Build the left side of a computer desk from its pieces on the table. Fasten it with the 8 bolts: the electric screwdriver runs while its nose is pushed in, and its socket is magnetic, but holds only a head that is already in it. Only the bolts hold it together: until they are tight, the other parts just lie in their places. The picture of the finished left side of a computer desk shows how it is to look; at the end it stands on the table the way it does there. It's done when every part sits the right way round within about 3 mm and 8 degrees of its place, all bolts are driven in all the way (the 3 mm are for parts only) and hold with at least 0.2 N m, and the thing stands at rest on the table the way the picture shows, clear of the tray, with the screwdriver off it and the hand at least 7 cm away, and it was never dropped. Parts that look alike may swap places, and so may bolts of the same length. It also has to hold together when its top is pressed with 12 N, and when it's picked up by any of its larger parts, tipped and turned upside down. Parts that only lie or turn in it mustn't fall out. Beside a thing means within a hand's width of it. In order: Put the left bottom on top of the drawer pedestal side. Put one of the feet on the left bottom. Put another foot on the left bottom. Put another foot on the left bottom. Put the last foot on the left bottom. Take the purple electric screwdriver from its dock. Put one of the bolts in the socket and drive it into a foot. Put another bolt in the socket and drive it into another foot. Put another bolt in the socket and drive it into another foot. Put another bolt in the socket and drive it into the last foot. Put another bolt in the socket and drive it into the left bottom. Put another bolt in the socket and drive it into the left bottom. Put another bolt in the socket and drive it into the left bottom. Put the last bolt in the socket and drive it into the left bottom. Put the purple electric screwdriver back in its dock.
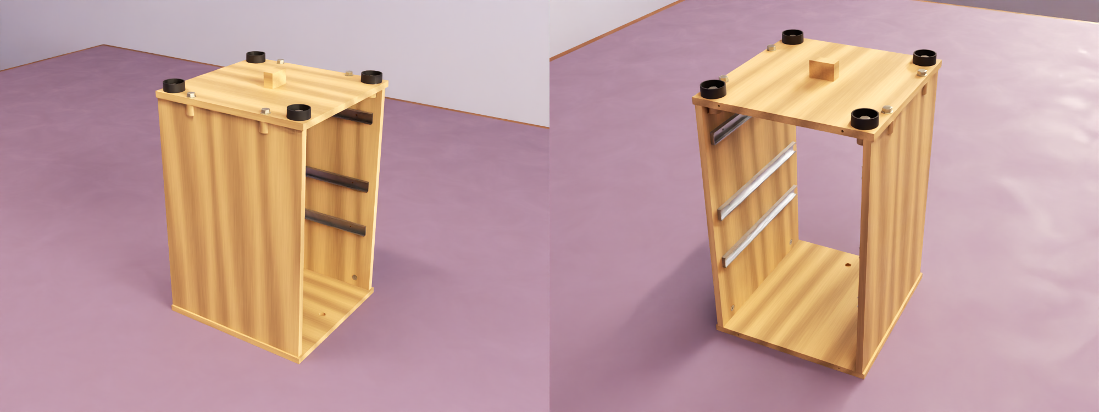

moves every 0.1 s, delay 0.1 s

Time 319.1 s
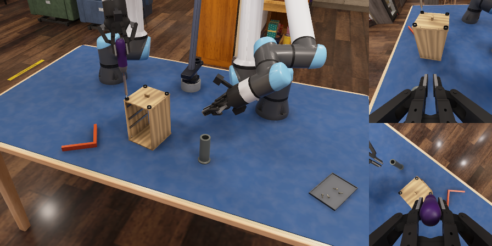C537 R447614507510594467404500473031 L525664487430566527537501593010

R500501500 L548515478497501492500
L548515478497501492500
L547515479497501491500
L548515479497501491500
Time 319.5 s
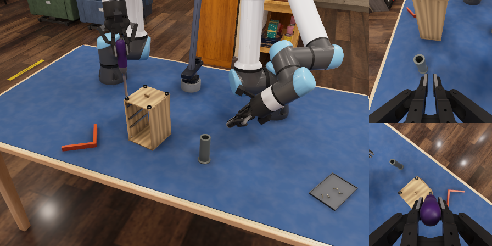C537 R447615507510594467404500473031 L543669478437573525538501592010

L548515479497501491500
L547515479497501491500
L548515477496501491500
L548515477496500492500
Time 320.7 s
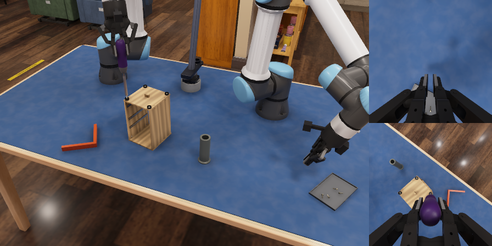C537 R447615507510594467404500473031 L606688451465593514540501591010

L544519480497500492500
L537521483497500493500
L527523488498500495500
L516523492498500496500
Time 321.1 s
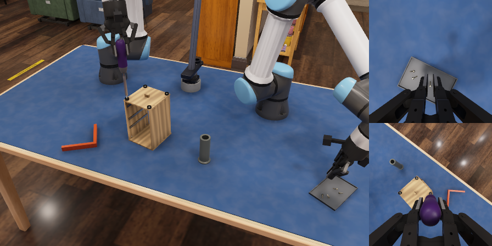C537 R447615507510594467404500473031 L624697443474596512541500591010

L507518496
L502512498
L500507499
L500505499
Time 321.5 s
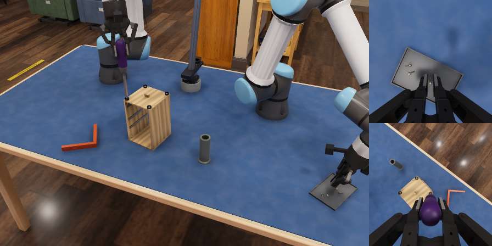C537 R447615507509594467404500473031 L626703442476597510541500591010

L500503499
L500502500
L500501500
hold
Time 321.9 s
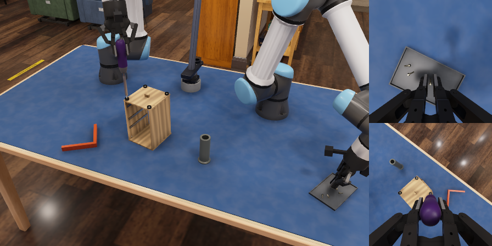C537 R447615507509594467404500473031 L626704442476597510541500591010

hold
hold
hold
hold
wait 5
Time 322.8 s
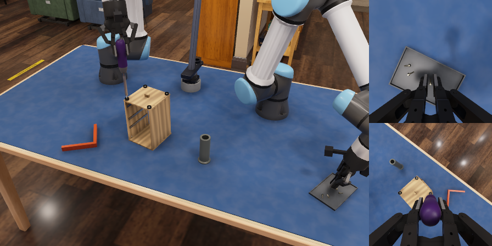C537 R447615507509594467404500473031 L626704442476597510541501591010

hold
hold
hold
hold
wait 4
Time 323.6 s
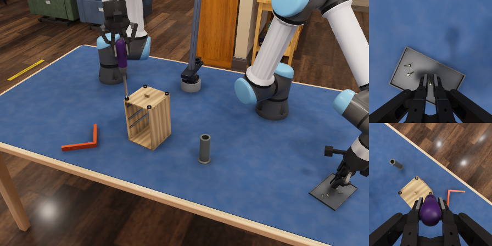C537 R447615507509594467404500473031 L626704442476597510541501591010

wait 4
R500500500
R500501499
R500502499
R500502500
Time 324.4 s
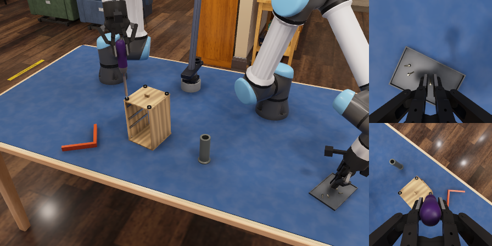C537 R447615507509594467404500473031 L626704442476597510541501591010

R500502500
R500502500
hold
hold
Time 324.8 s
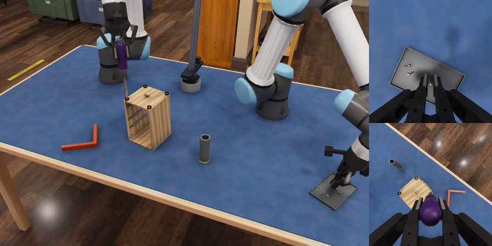C537 R447617507510594467404500473031 L626704442476597510541501591010

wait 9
R500500500
hold
R501501501
R500501501
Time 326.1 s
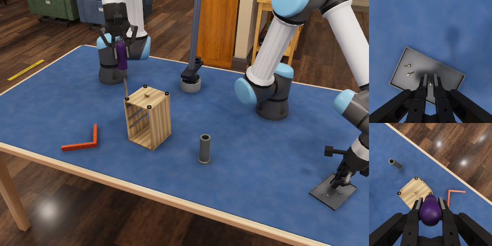C537 R447617507510594467404500473031 L626704442476597510541501591010

R500501500
R500502500
R500503500
hold
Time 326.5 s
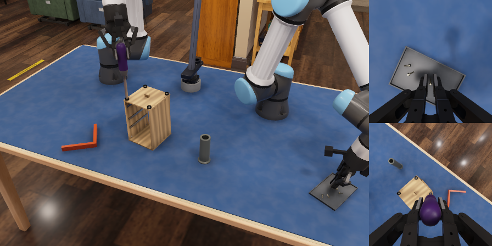C537 R447618507509594467404500473031 L626704442476597510541501591010

hold
hold
hold
hold
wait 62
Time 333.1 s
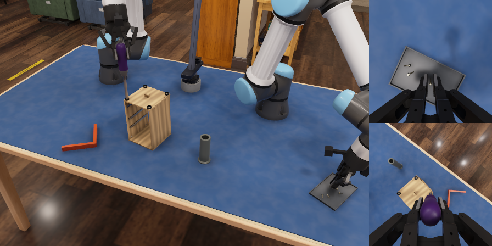C537 R447618507510594467404500473031 L626704442476597510541501591010

L501501500
L501502500
L500503500
L500503500
L500503500
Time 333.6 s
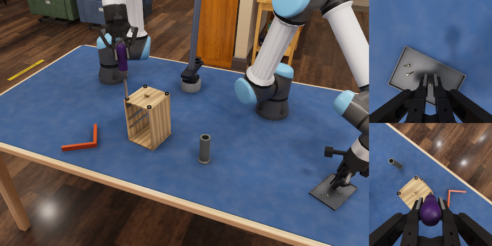C537 R447618507510594467404500473031 L626705442476597510541500591010

L500503500
L500503500
L500503500
L500503500
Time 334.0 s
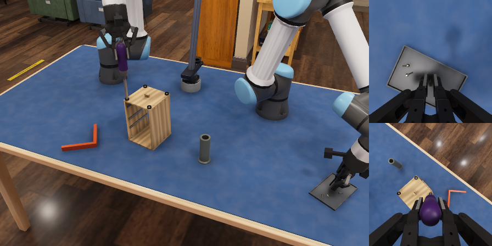C537 R447618507510594467404500473031 L627706441476597510541500591010

R500499500 L500500500
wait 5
L500500500500500500490
L500501500
hold
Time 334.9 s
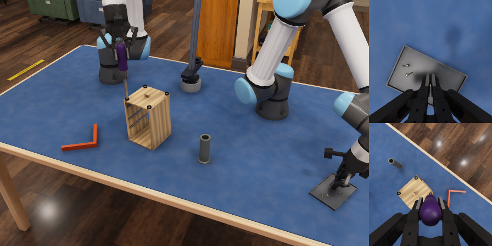C537 R447618507510594467404500473031 L627706441476597510541501591002

hold
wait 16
L499501500
R500500500 L499496500
R500501500 L498487501500501500500
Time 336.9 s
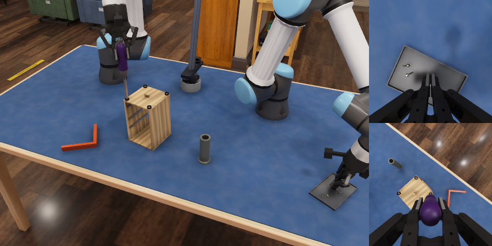C537 R447618507510594467404500473031 L626706441476597510541500591002

R500502500 L490479505498504498500
R500503500 L479476511495508496500
R500504500 L471479516493512495500
L467484519492514494500
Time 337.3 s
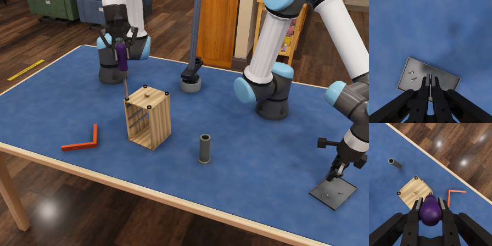C537 R447618507510594467404500473031 L618696446482598506552505586002

R500503500 L465488520493515494500
L464488520493515494500
L463488521493515493500
R500503500 L464487520493514493500
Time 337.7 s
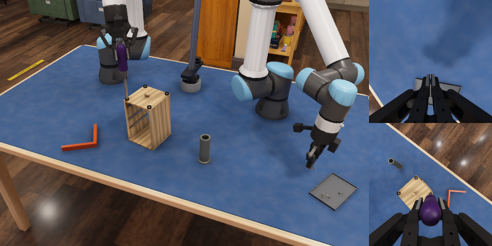C537 R447618507509594467404500473031 L604691454491600498568507573002

L463486520493515494500
R500504500 L463486520492515495500
L462487520492515495500
L462487520492515495500
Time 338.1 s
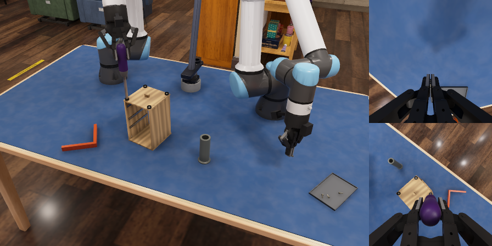C537 R447619507510594467404500473031 L586685464500599485585508552002

L462487520491515496500
L461486521491515497500
L460486521491514497500
L460486521490514497500
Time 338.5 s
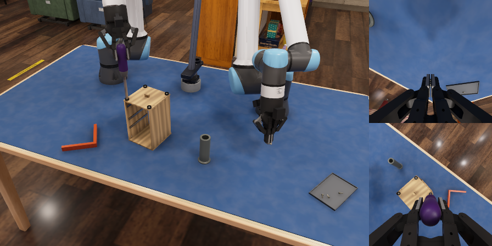C537 R447619507510594467404500473031 L569679473502596471595507531002

L460486521490515497500
L460486521490515498500
L458486522490515498500
L458486522490514499500
